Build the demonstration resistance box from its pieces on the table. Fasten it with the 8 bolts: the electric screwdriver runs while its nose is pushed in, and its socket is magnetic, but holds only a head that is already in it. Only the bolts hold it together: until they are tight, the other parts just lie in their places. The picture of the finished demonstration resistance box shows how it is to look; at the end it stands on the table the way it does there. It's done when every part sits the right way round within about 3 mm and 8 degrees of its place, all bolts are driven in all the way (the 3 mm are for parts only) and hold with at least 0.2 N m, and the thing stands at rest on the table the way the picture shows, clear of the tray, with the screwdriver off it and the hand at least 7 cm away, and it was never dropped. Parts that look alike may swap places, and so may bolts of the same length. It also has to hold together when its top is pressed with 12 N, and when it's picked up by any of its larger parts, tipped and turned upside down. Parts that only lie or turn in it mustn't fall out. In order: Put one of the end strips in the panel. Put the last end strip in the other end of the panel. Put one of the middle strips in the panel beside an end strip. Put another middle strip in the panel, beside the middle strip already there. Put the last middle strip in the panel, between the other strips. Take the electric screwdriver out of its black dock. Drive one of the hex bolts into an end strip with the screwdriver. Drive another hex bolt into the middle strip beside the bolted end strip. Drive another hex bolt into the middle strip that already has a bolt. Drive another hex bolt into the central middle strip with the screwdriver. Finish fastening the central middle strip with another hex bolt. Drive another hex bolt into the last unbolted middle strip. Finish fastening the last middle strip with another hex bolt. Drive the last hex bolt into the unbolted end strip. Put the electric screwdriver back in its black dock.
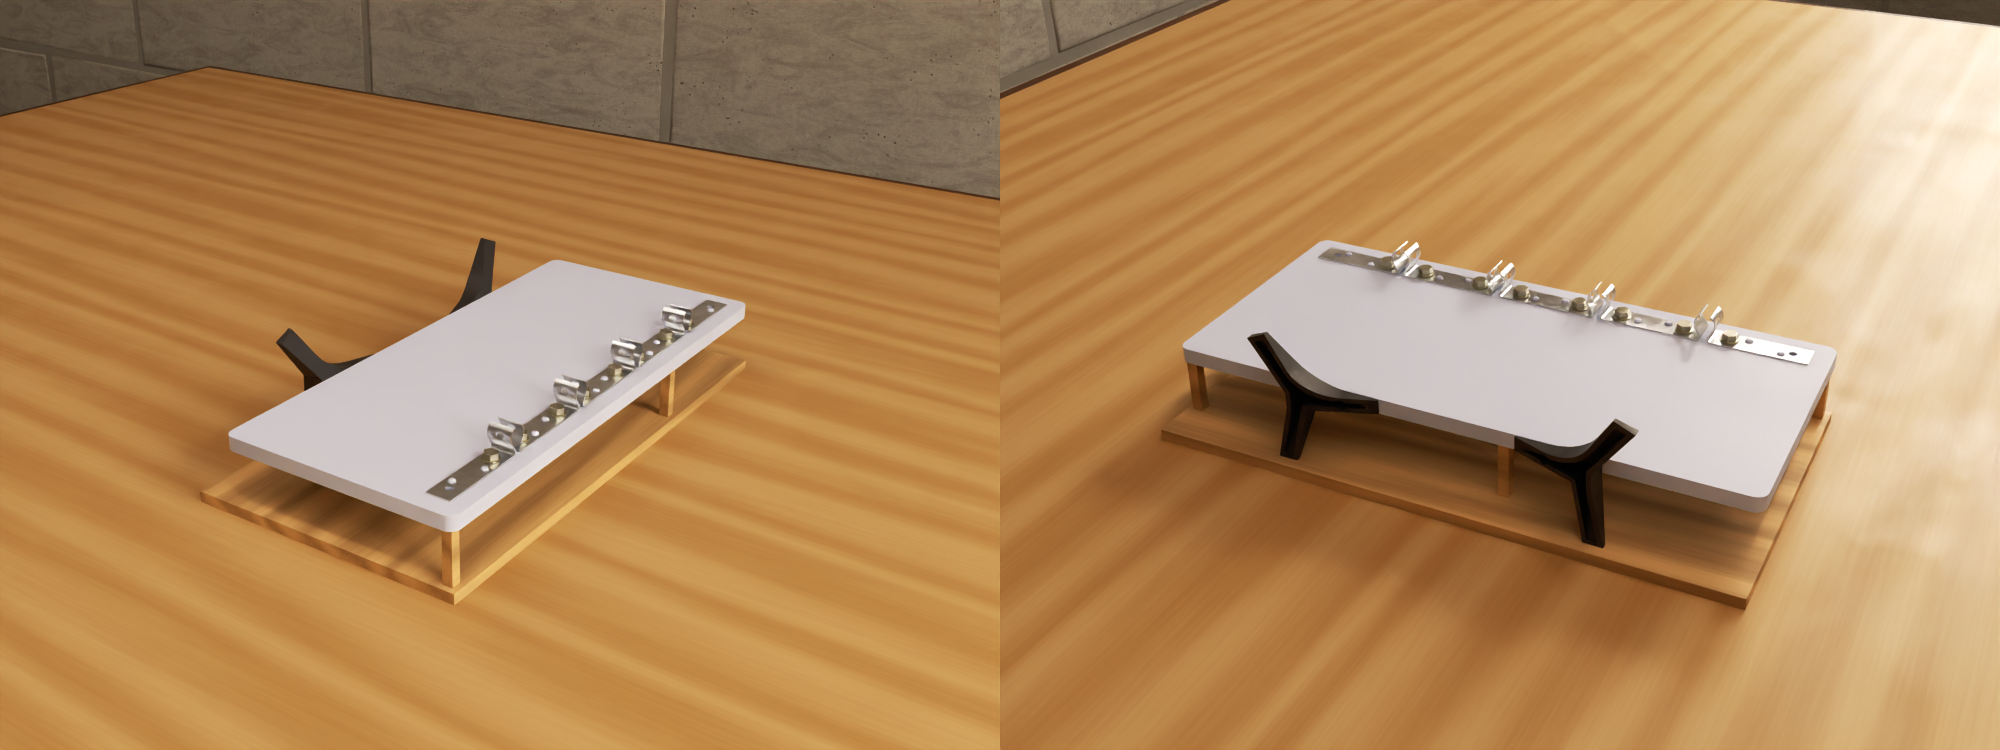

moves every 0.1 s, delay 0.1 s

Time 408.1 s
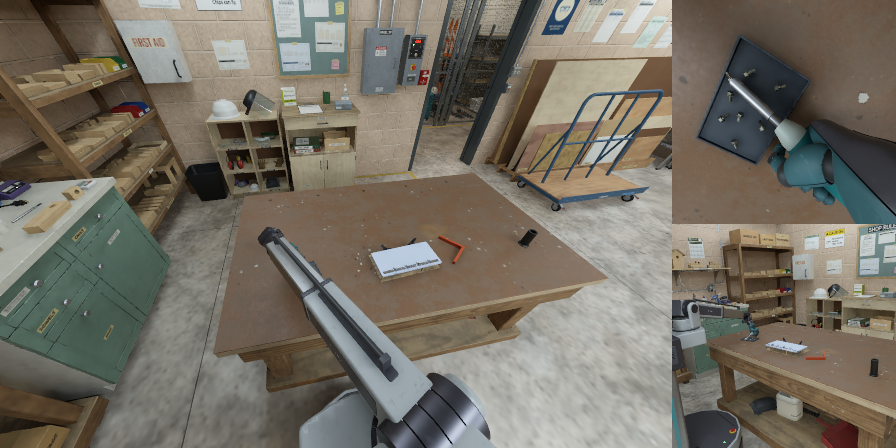C542 R464714425586538534461592497000t536565602i519531573m505528574r491526568l480527569e445663393

hold
hold
Rr500501492
Ri501498491
hold
hold
hold
hold
Rl503500481
hold
hold
Rr501501492
Rl502500481
hold
hold
hold
Rr500501492
hold
Rt499504497
Rr499501492
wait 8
Rt498504499
hold
R500499501r500501492
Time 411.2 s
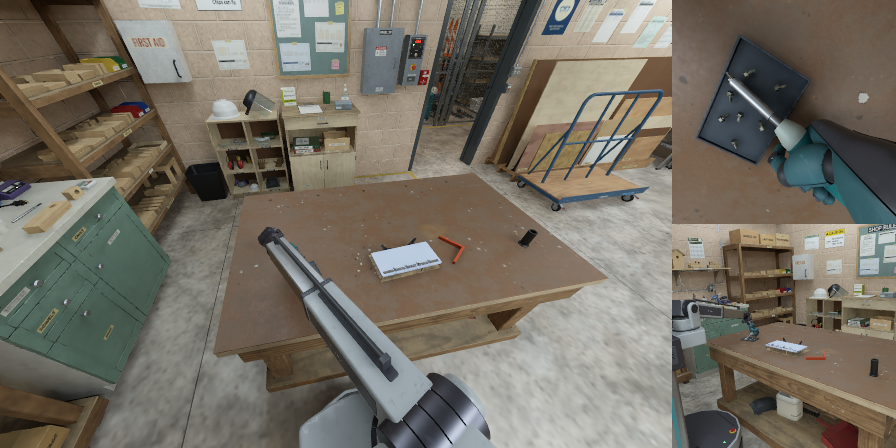C542 R464714425586538534461592497000t536565602i519531573m505528574r491526568l480527569e445663393

R500497502502499501500
R499494503503500501500t498504497
R499490504504500502500
R499486505506500503500
R499482505507500503500
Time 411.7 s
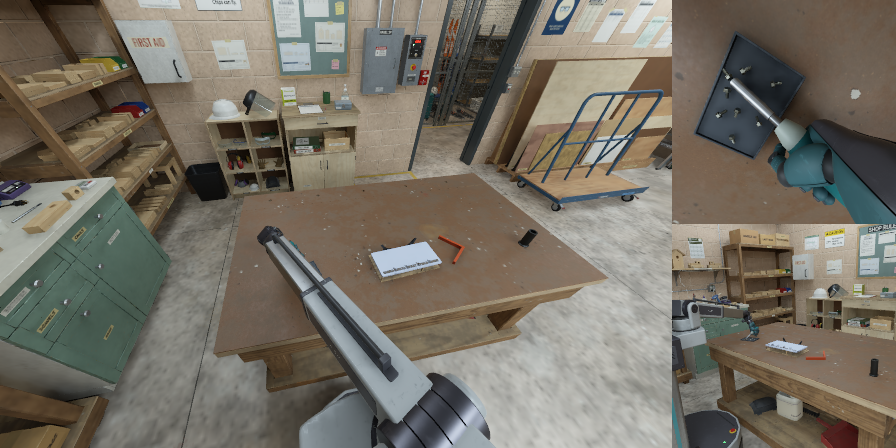C542 R463710427585537537459591503000t536566602i519531574m505528574r492526568l480527569e445660392

R499480506507499502500
R499482506505499502500
R499487504503500502500
R500493502r501501491
hold
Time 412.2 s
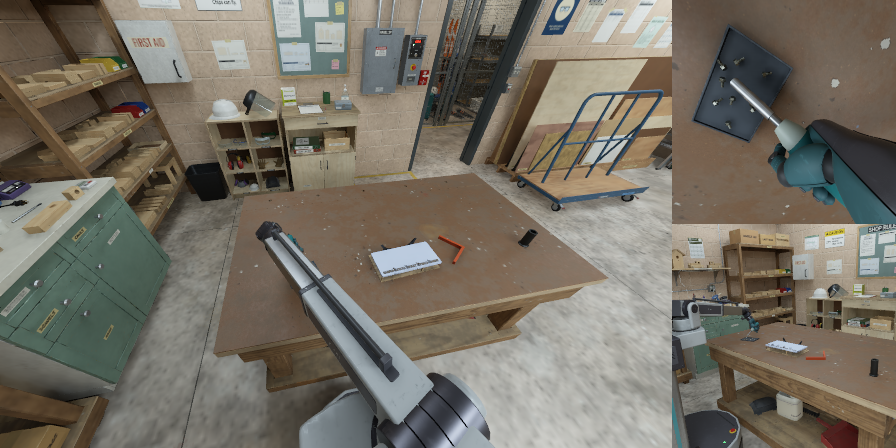C542 R462702430584536540456589510000t536566601i519531574m505528574r492526568l480527569e446654390

hold
hold
hold
Rr500501492
hold
Rt498503499r499501491
R500499500500500501500
hold
hold
hold
Rt499503498i501499491
hold
hold
hold
hold
hold
Rt498503498
hold
hold
hold
hold
hold
Ri500498491
Rl503500481
hold
hold
Rr500501492
Rl502500481
Ri501498491
hold
hold
hold
Rt499502499
hold
hold
hold
hold
hold
hold
Rt498503499
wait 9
Rt498504498
hold
hold
hold
hold
Rl502500482
hold
Rt499504497
hold
hold
hold
hold
hold
hold
hold
Rt498503499
R502499500500501501500
R503499498500503502500
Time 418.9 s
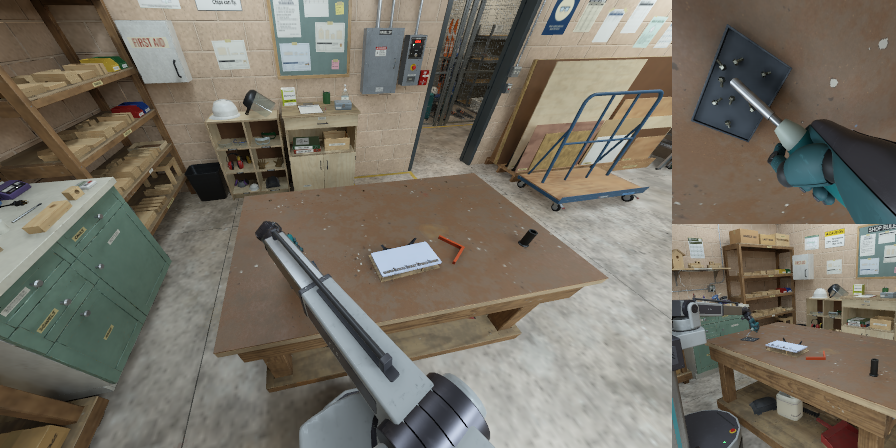C542 R463702429584537540456589511000t536565602i519531573m505528574r492526568l480527569e446653390

R506498494500507503500
R510498489500513505500
R513498485500519507500
R514498481499523508500
R514498479499526509500
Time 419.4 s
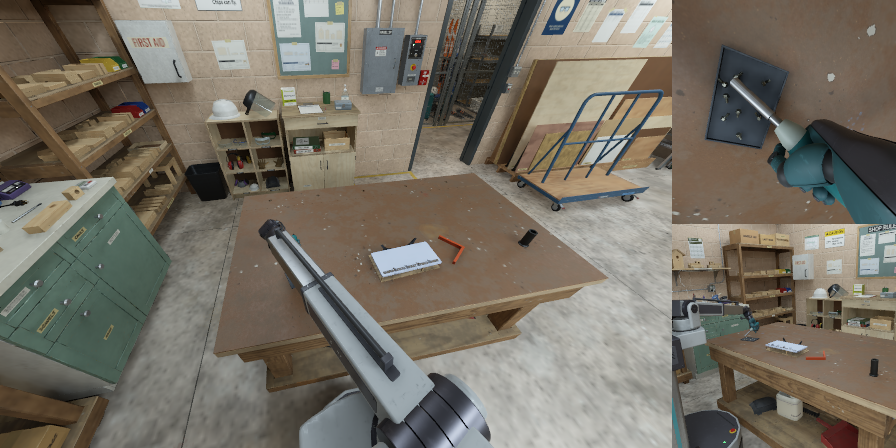C542 R468702420588546512452584526000t536565602i519531573m505528574r492526568l480527569e451651390

R514498478500527509500
R513498478500528508500
R512499478499528506500i500498492
R511499479499527505500t498503498
R510499479499527505500
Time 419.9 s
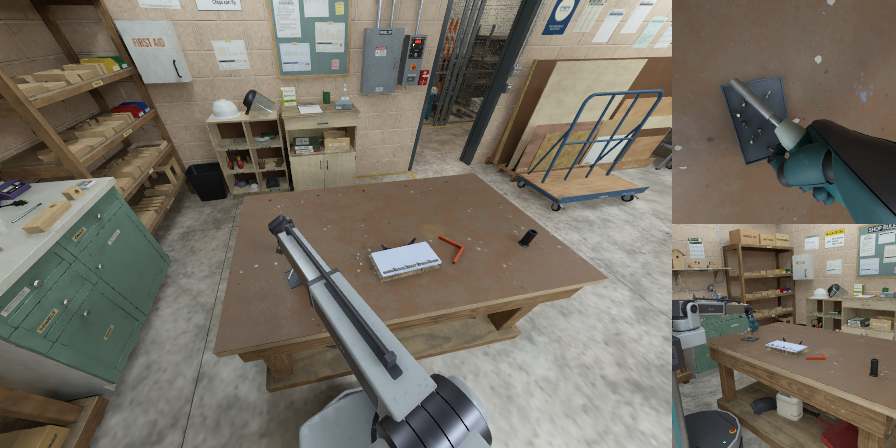C542 R474702408579555474460579546000t536565602i519531574m505528574r492526568l480527569e460648391

R509499479499528504500
R507499479498528503500l503500481
R506499480498528502500
R506499480498528501500
R506500481498528501500
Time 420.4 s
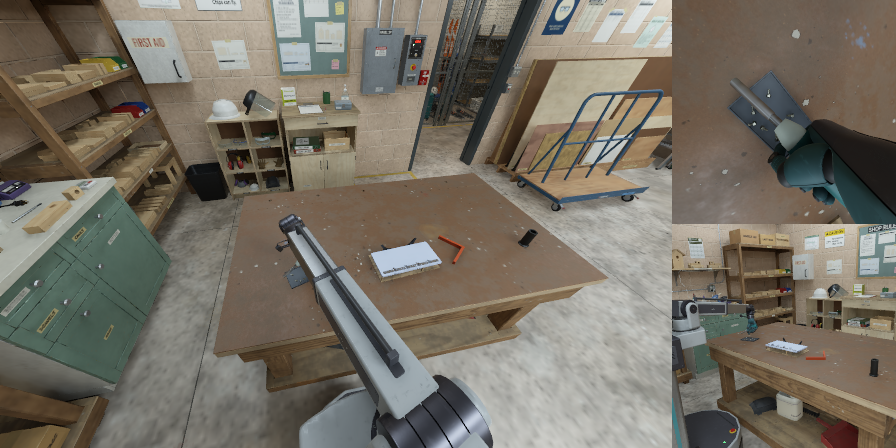C542 R477702395553557437485579559000t536565602i519531574m505528574r492526568l480527569e469647390

R506500482497528500500
R506500482497527499500l502500481
R505500483496527498500
R505499483495527497500
R505499484495527496500i501498491
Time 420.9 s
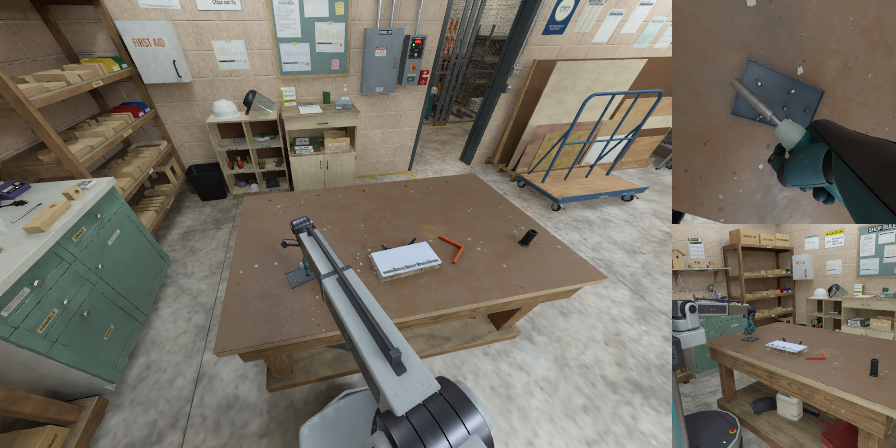C542 R478702384516551415518583553000t536565602i519531574m505528574r492526568l480527569e479648390

R504499485495525496500
R504501488496522496500
R503503491496518496500l502500482
R502506494497511497500
R502507497499506499500
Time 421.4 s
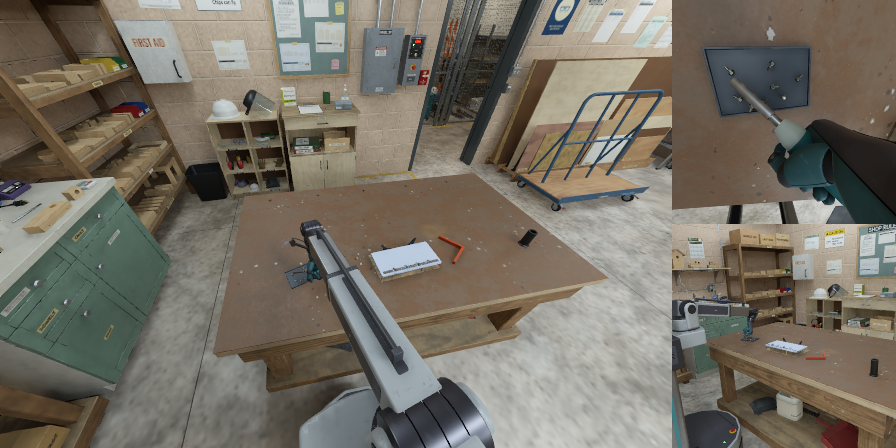C542 R476702378487544411541584536000t536565602i519531573m505528574r492526568l480527569e484650388

R501506499
R501504501
R501502501
hold
R501499501501500499500
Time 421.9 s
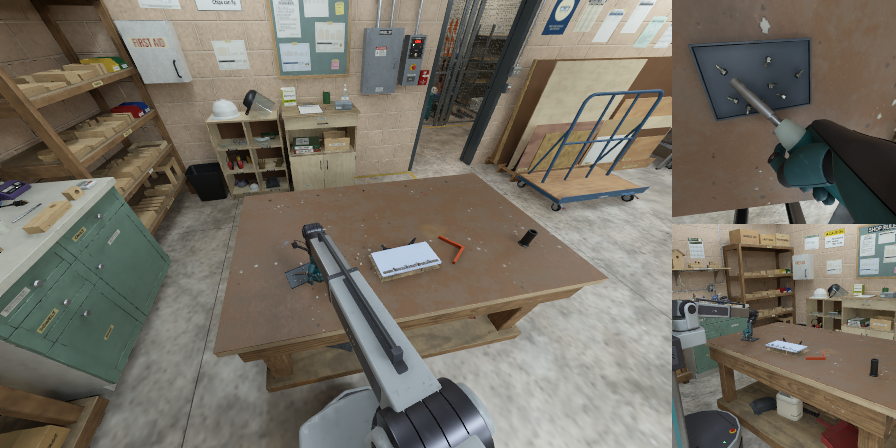C542 R476704377485544411542584535000t536565602i519531573m505528574r492526568l480527569e485652388

R500499501
hold
hold
hold
Rl503500481
hold
Rt499503498
Rr500501491
hold
Rt499503499
Rl502500482
Ri501499492
hold
hold
hold
hold
hold
hold
hold
hold
Rt498504498
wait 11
Rt498504497i501498492
hold
hold
Rt498503498
hold
hold
hold
hold
hold
hold
Rt498502499
hold
Rl503500482
hold
Ri500499492
hold
hold
Rl502500482
hold
Rt499503499
Rr500500492
hold
Ri501498492
hold
hold
hold
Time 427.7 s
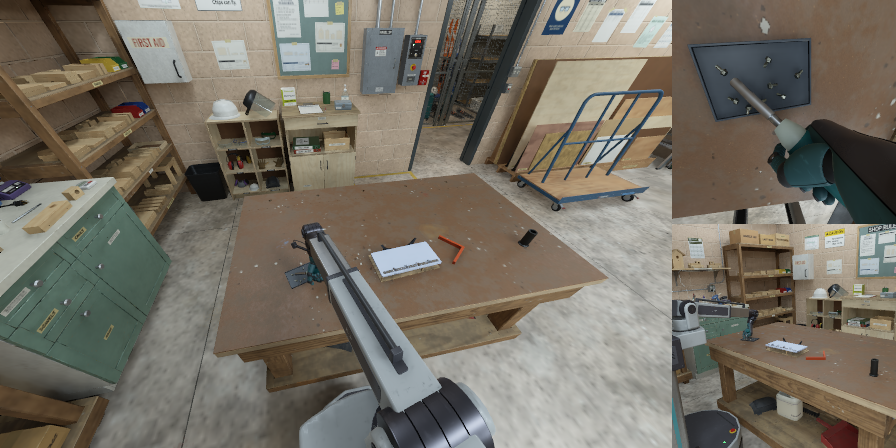C542 R476704377486544412542584535000t536565602i519531573m505528574r492526568l480527569e484652388

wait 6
R500501501
R498502501
R496503502
R494505503500499500500
R494505504
R494503503501500501500
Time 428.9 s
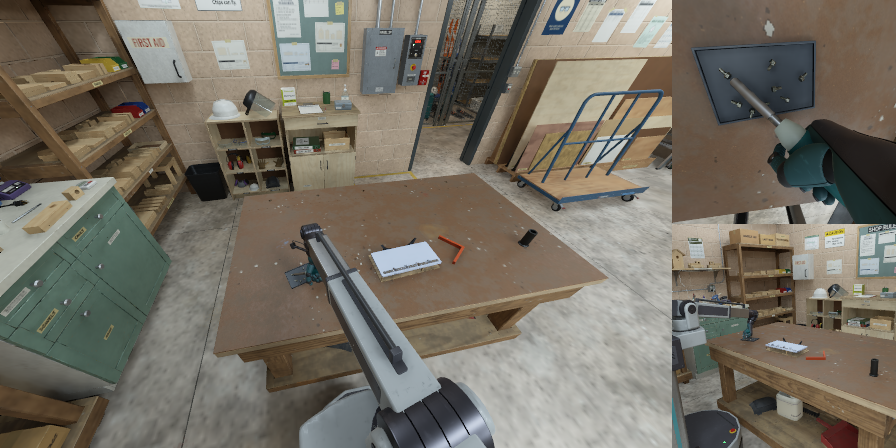C542 R473706378487544411542584535000t536565602i519531573m505528574r492526568l480527569e482654390

R495503502502500503500r499501492
R497505502502500505500t498504498
R499506502503500507500
R500507502504500508500
R500507501504500508500
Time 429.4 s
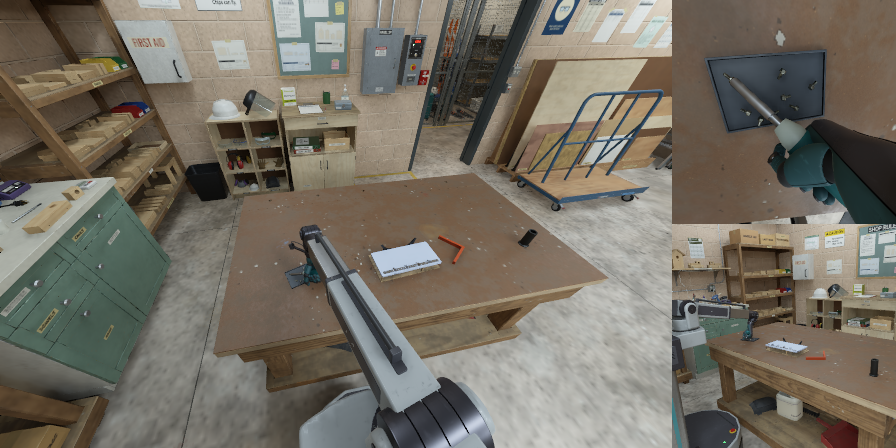C542 R473711379483545413535586538000t536565602i519531574m505528574r491526568l480527569e486658389

R499507501503500507500r500501491
R499506501502501506500
R498506501502501505500
R498504501502500503500
R497502502502500502500
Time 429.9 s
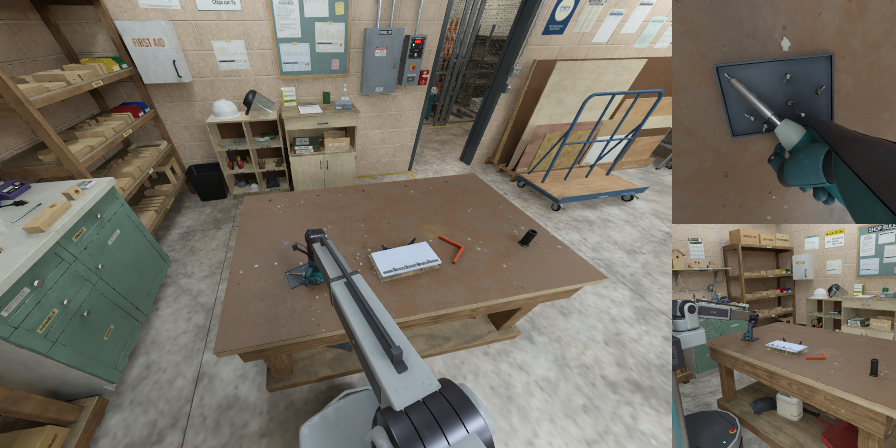C542 R470713379477546414525588541000t536565602i519531573m505528574r491526568l480527569e487659387

R497501502r500501492
R498500501
R498499501
R498499501500501500500
R498500501
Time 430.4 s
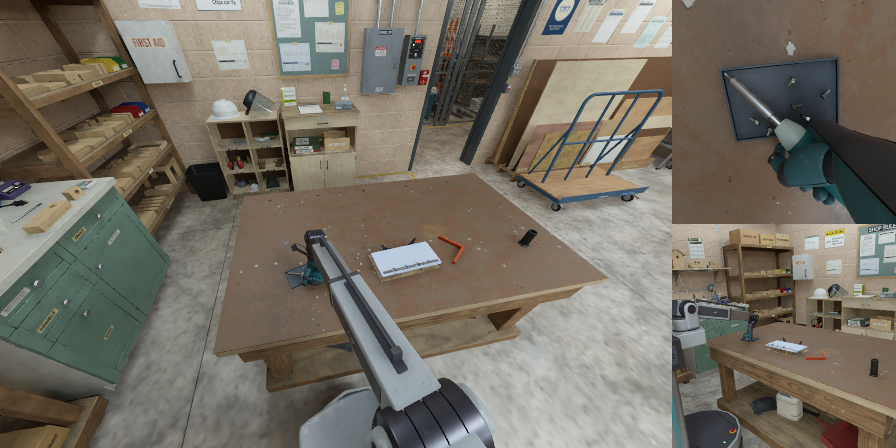C542 R468714380477547415524588542000t536565602i519531573m505528574r492526568l480527569e486659387

R499500500
R499499500
Ri501499492r501501492
hold
hold
hold
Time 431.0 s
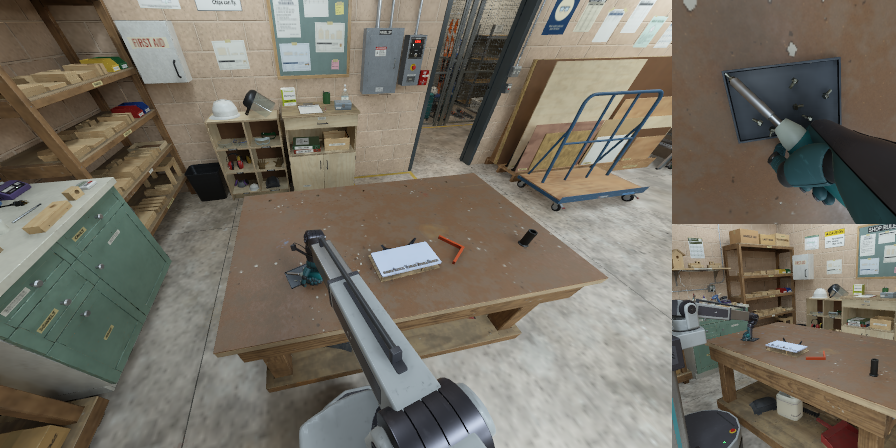C542 R467714380476547415524588541000t536565602i519532573m505528574r492526568l480527569e485659387

hold
Rr500501492
hold
hold
Rr499501491
hold
Rt499503497
hold
hold
Rt499503499
Ri501498492
hold
hold
Rr500501492
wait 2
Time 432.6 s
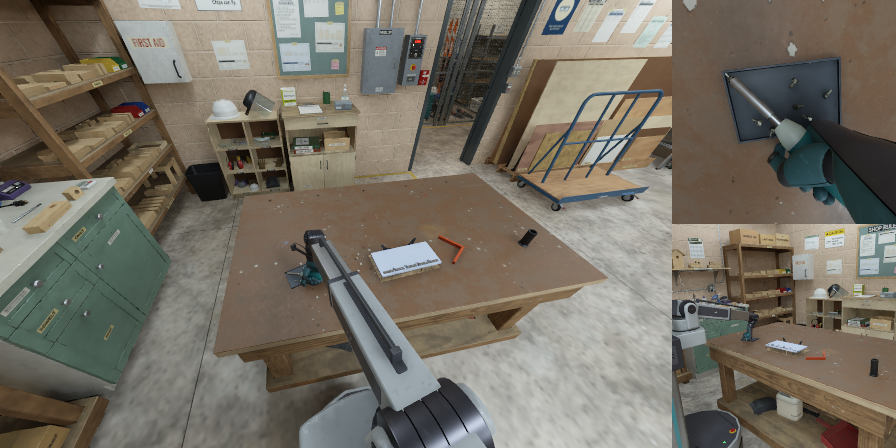C542 R467714380475547415525588541000t536566601i519531573m505528574r491526568l480527569e486659387

hold
Rt498503498
hold
hold
Rl503501483
hold
hold
Rr501501492
Rt498502499l502500483
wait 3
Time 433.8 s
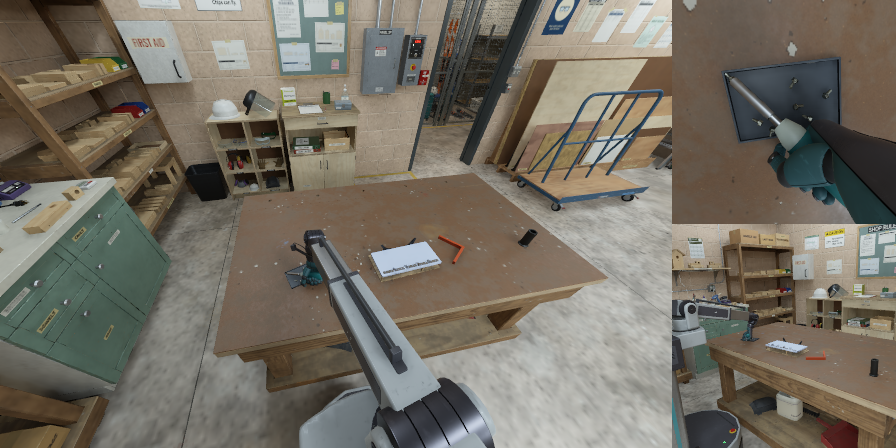C542 R467714380475547415525588541000t536565601i519531573m505528574r492526568l480527569e486659387

Rr500500491
hold
hold
hold
Rt498503499r499500492
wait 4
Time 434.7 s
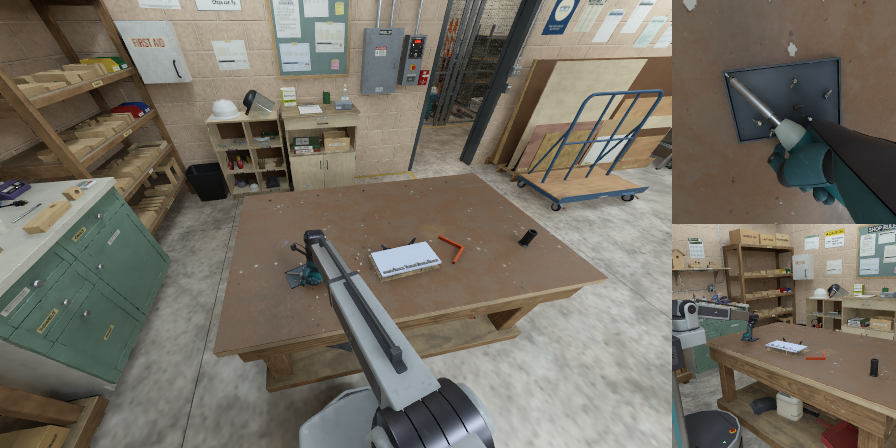C542 R467714380475547415525588541000t536565602i519531573m505528574r491526568l480527569e486659387

hold
Rr500501492
R499500501
Rt499504498i500499493
R499501501
R498501501
R497501501
R497501501
R497501501r501501492
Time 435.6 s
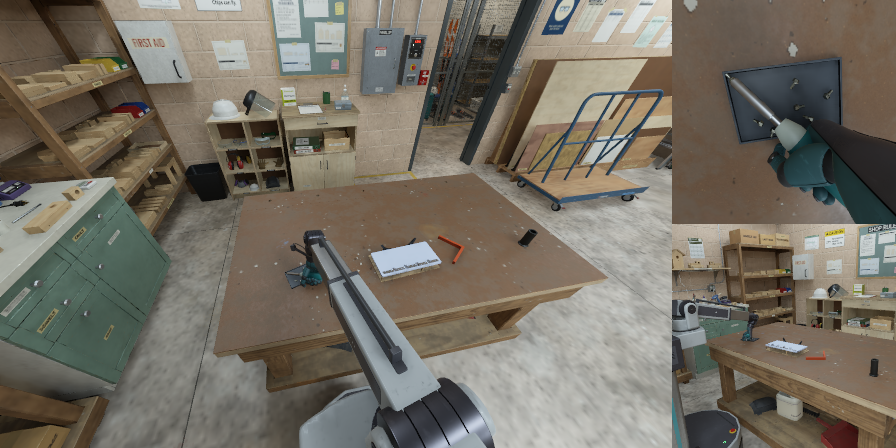C542 R467714380475547415524588542000t536565602i519531573m505528574r491526568l480527569e485659387

R497501501
R497501501i501499493
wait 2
R499501501
R499501502r500501491
R500501502
R501500501
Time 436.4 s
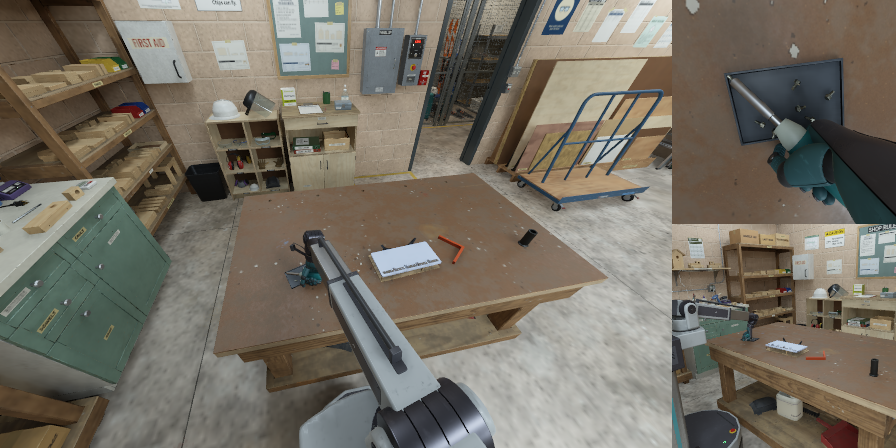C542 R466714380475547416524588542000t536565602i519532573m505528574r492526568l480527569e485659387

R501500501t498504497
R502499501i501498493
R502499500r499501491
hold
hold
hold
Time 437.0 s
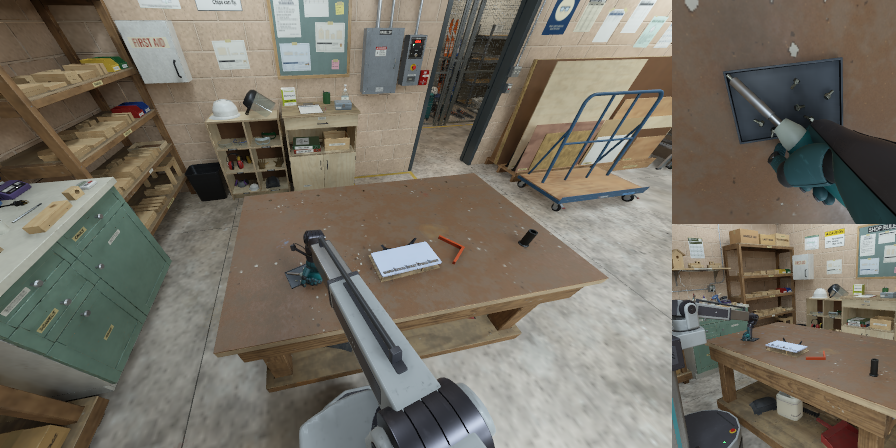C542 R467714380476547415524588542000t536566601i519531574m505528574r492526568l480527569e485659387

hold
hold
hold
hold
Rr500501492
hold
hold
hold
hold
Rt498503499
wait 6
Rl503500482
hold
Rr501501491
Rl502500482
hold
hold
Rr500500491
hold
Rt499503498
hold
Ri501499493r499501491
hold
hold
hold
hold
Rt498503498
hold
hold
hold
Rr500501492
hold
hold
Rt498503499
R501499500
R502499500500500499500
R504496500499500498500
R505493500499500497500i500499493
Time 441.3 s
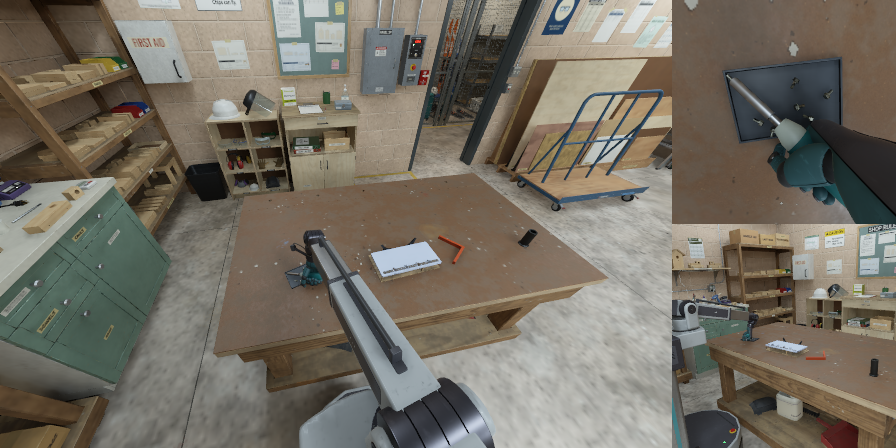C542 R468713380476547415525588541000t536565602i519531574m505528574r492526568l480527569e485659387

R505488499498500495500
R505483498498500494500
R506480498498499493500
R506480499498499494500
R505485499498500495500
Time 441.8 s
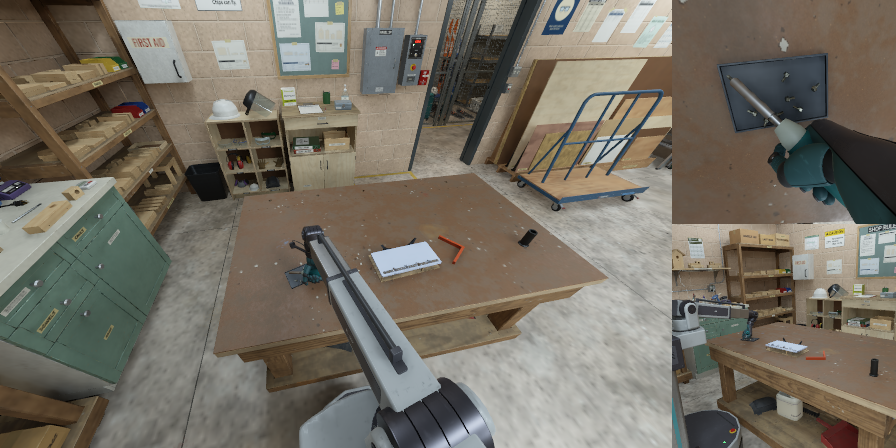C542 R471705378481546413534586538000t536565602i519532574m505528574r492526568l480527569e484652388

R504490499499500497500
R503495500i501499493
hold
R501499501l503500482
hold
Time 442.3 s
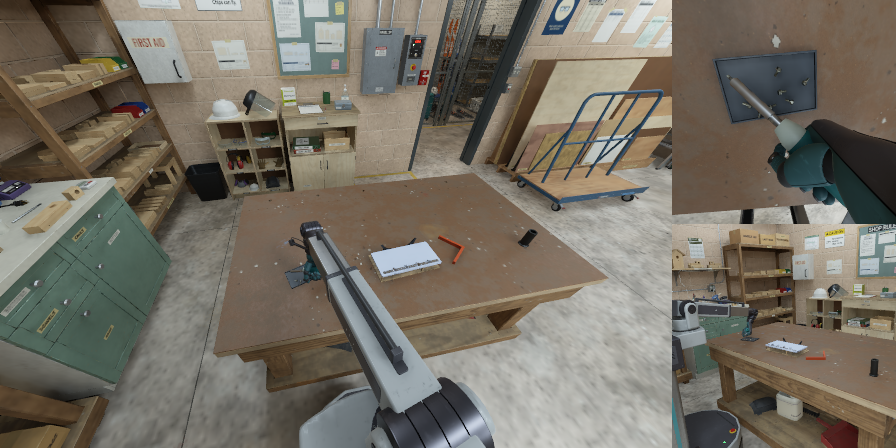C542 R472702378483545413537585537000t536565602i519532574m505528574r492526568l480527569e483650388

hold
hold
hold
hold
hold
Ri501498493r501500491
hold
hold
Rl502500483
Rr500501491
hold
hold
hold
Rr499501491
hold
hold
hold
hold
hold
hold
hold
hold
hold
hold
Rt499504498r500501492
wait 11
Ri501499492
hold
hold
hold
Rr501501491
hold
Rl503500482
Rt498503498
Rr500501491
hold
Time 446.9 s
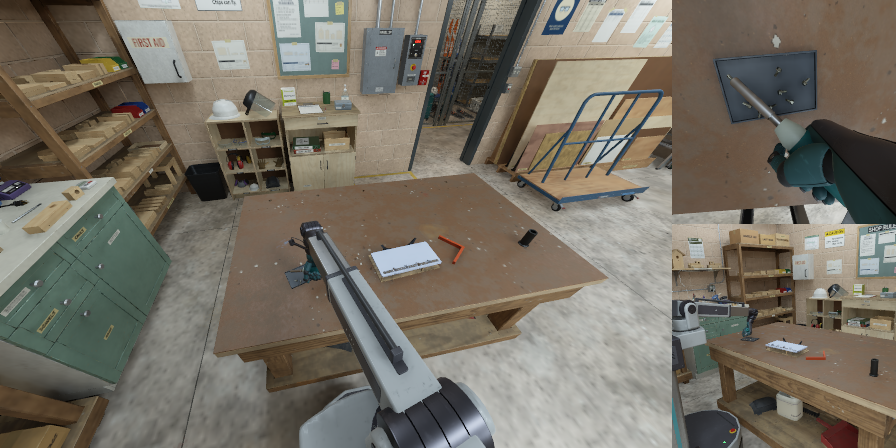C542 R472702378483545413537585537000t536566602i519532573m505528574r492526568l480527569e483650388

hold
Rr499501491
hold
Rl502500483
hold
Ri501498493
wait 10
Rr500500491
R502499500501500500500
R507498502502499499500
R514496504503498497500
R523494506504497494500
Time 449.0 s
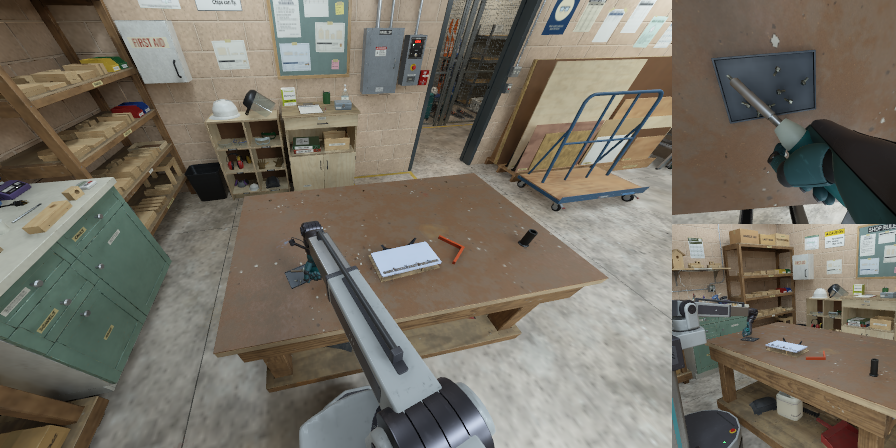C542 R474702379484547413537584539000t536565602i519531574m505528574r492526568l480527569e485649388

R533491507505495492500t498502499
R541489509506493490500
R545488510507492488500
R546487509507492487500
R546487508506492487500
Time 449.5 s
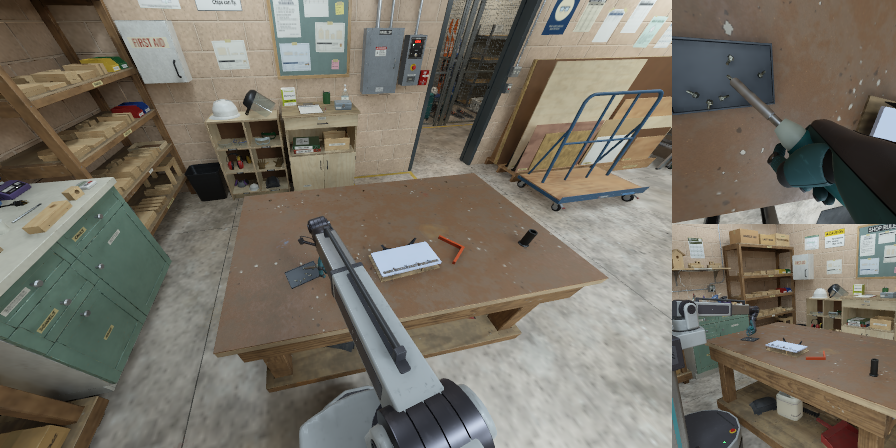C542 R496697383504557418547571552000t536565602i519531574m505528574r492526568l480527569e493643386

R546487508505491487500
R546486508504491486500t498503498i500499493
R546484507504491486500
R545483507503491486500r500501492
R545483506502491485500
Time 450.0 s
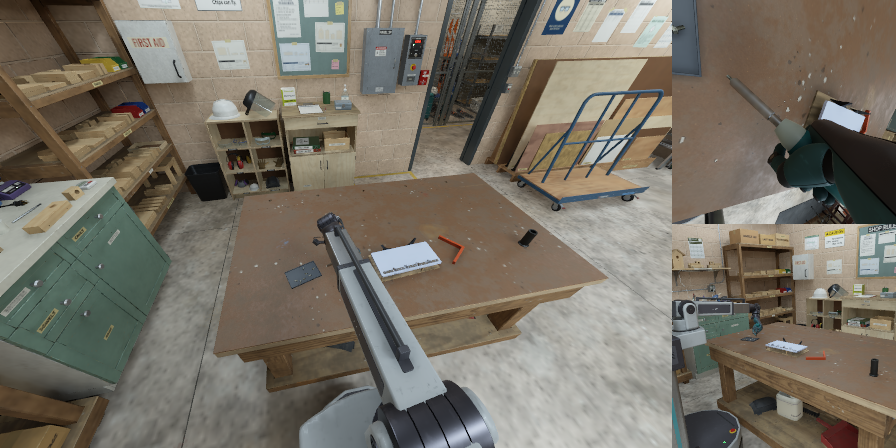C542 R519690387528559424553556563000t536565601i519531574m505528574r492526568l480527569e502639383

R545483506502491484500
R546483505501491484500
R546483504500491484500i501499493
R545483504499491483500
R544482503499491481500
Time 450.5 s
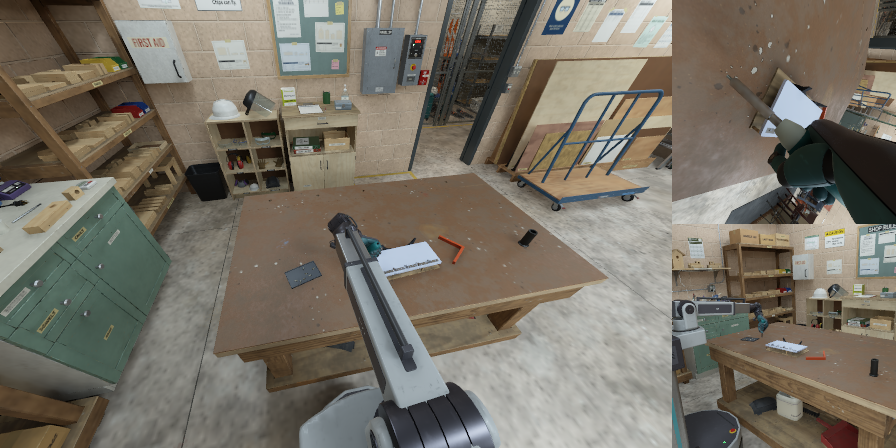C542 R544681390554549431556540572000t536565601i519531573m505528574r492526568l480527569e510639380

R543481502498491480500
R542481500497491480500
R540484500496491481500
R534488501496492482500
R525494501496494485500
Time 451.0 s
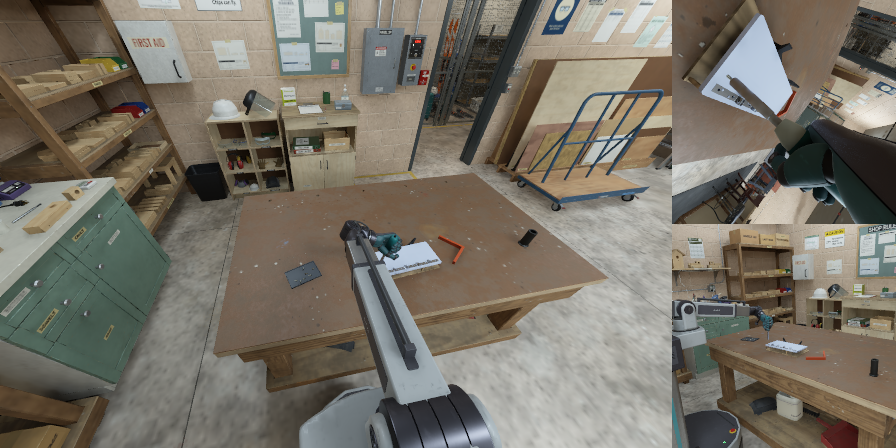C542 R569670391577520440556523580000t536565601i519531573m505528574r492526568l480527569e519646375

R516499500497496490500
R508502500
R503503501500499499500
R501502501
Rt499503499
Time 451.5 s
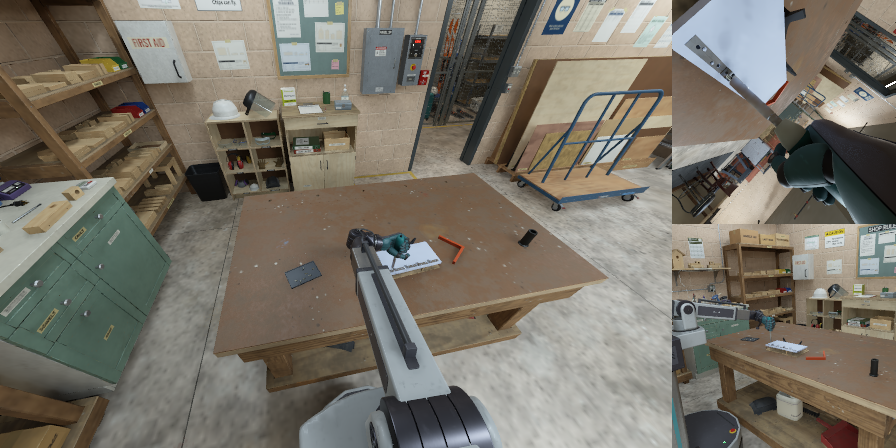C542 R573671391581510442555520581000t536565601i519531573m505528574r492526568l480527569e521650374

hold
hold
hold
Rt498504498
Ri502499493r500501491
hold
hold
Ri501499493
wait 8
Ri500499493
hold
hold
hold
hold
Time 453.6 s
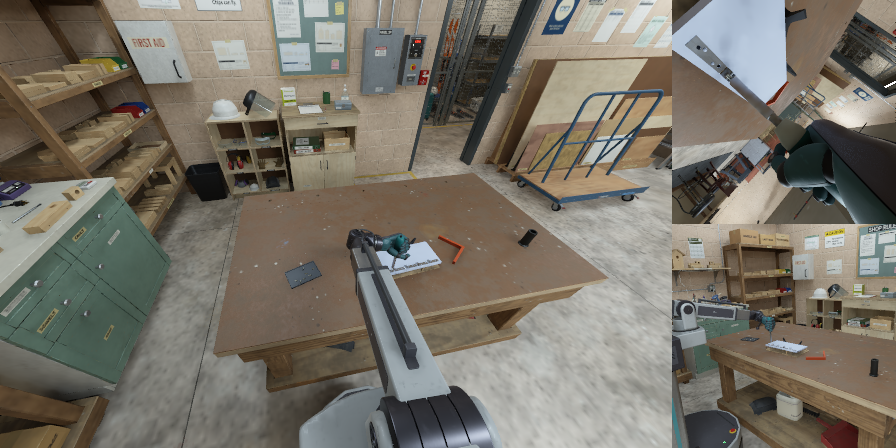C542 R573671391581510442555520581000t536565602i519531573m505528574r492526568l480527569e521650374

hold
hold
hold
hold
hold
hold
Ri501498493
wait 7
Rt499503498r499500492
hold
hold
R501501501
R501503501
R501506501
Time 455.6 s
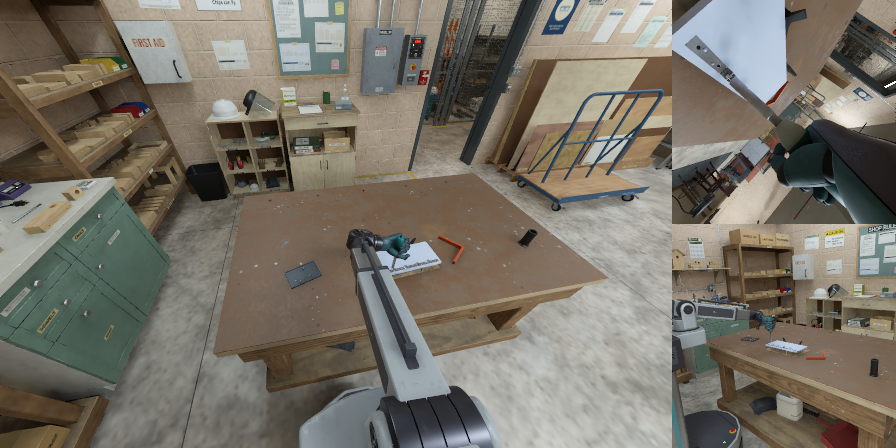C542 R573671391581510442555520581000t536565602i519531573m505528574r491526568l480527569e522651374

R501508501t498503498
R501508501i501499494r500501492
R501508501
R501506501
R500504501
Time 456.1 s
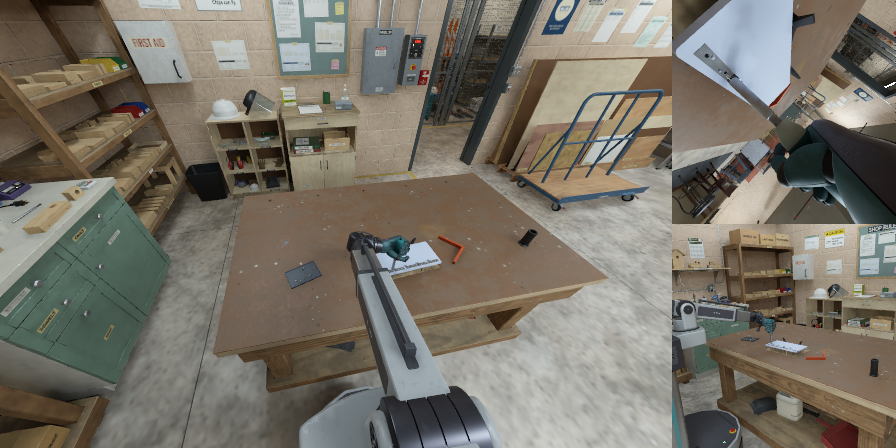C542 R574675391581510442555520581000t536566601i519531574m505528574r491526568l480527569e522654374

hold
hold
hold
Rt498503499
hold
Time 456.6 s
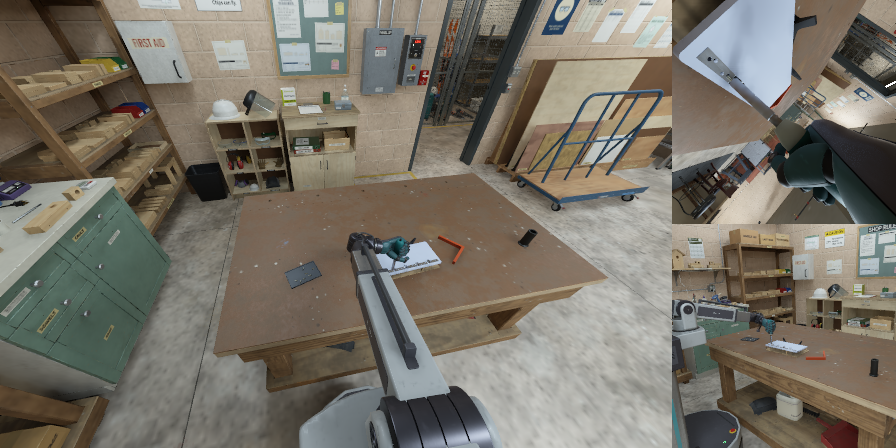C542 R574676391581511442555520581000t536565602i519531574m505528574r492526568l480527569e522654374

hold
Rr501501492
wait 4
Ri501499493
hold
R500500502r500500492
R500499502
hold
hold
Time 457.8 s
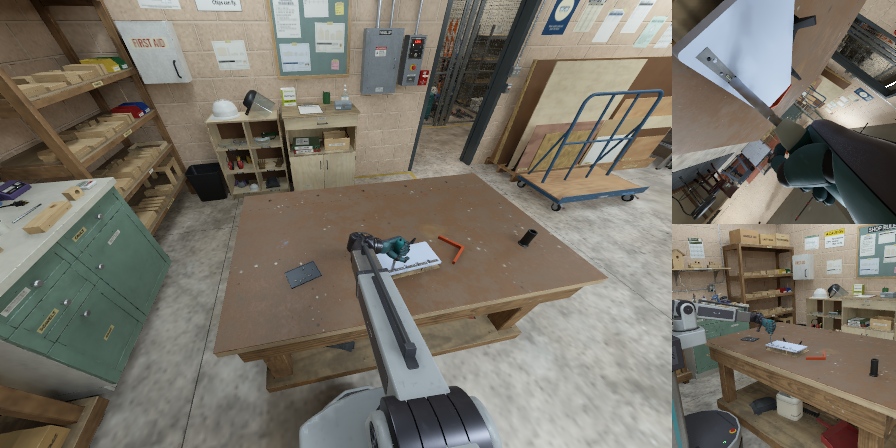C542 R574675392581511442555520581000t536565602i519531573m505528574r492526568l480527569e522654374

R500500500r499501492
hold
Rt499503498
R501499500
hold
R502500501
hold
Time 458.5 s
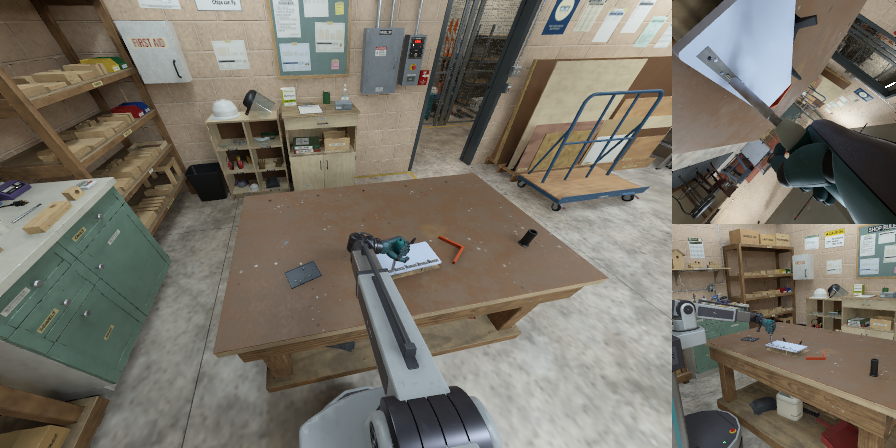C542 R574675391581510442555520581000t536565602i519531573m505528574r491526568l480527569e522654374

R501500502
R500499502
R499499502
R498500501r500501492
R499500500
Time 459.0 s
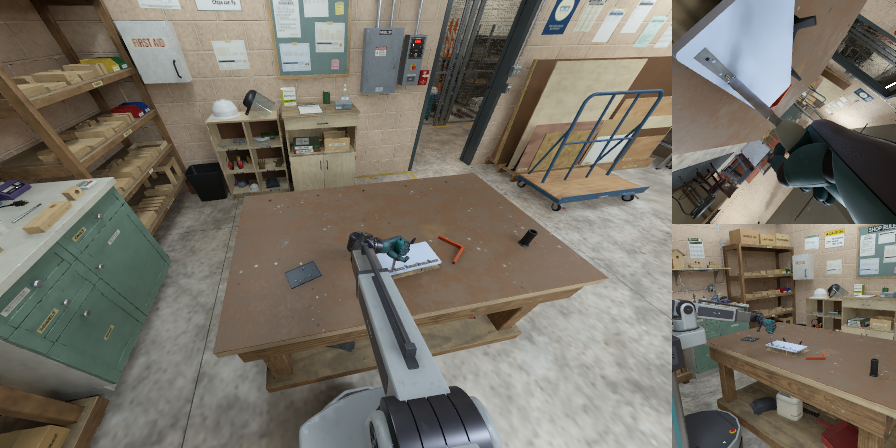C542 R574675392581510442555520581000t536565602i519531573m505528574r491526568l480527569e522654375

R500500499
R500500498
R501500499
R502499500
Rt498503499
